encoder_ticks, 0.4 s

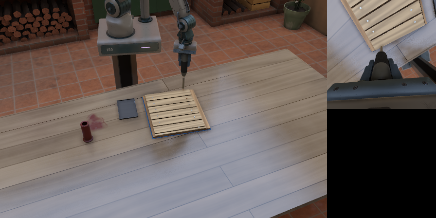R joints -50 31 -3 119 4 30 61, 360 318 192, 0 0 -100, -30 -95 0, 34. Torso joints 604. Base. Camera 1711 56 1097, -74 8 -66, 12 99 0
1484,2405,2009,3399,2091,2391,2739,34,604,0,0,2048

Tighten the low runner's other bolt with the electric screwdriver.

1485,2409,2009,3400,2091,2385,2739,24,604,0,0,2048
